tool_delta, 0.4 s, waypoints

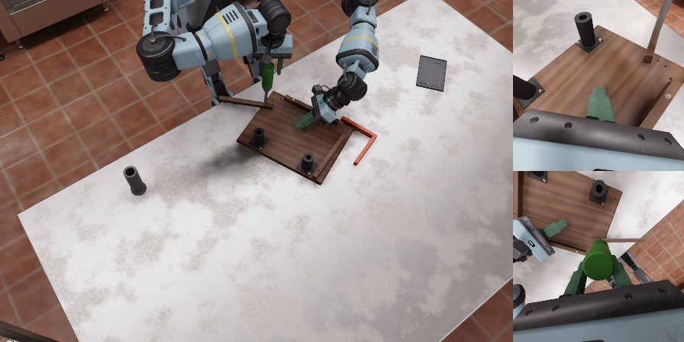R 49 992 891, -1 100 1, -100 -1 -1, 41. L 151 1169 815, -71 66 -23, -5 27 96, 0. Base. Camera 1961, 1 88 48, 100 -1 0

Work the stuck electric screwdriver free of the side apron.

R500496502500500466499 L488507511498497499501 B500500500
